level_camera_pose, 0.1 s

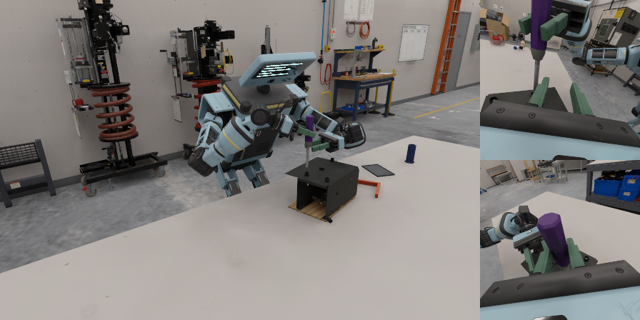R 257 300 1075, 93 38 1, 1 0 -100, 27. L 275 377 1142, -93 13 -34, -34 0 94, 42. Base. Camera 624, -1 35 94, 100 4 0
R564575519593538501501500400027 L569594536407513466466500594042 B500500500

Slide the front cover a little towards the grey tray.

R565572523592538512513500401000 L572584538408512463463500593060
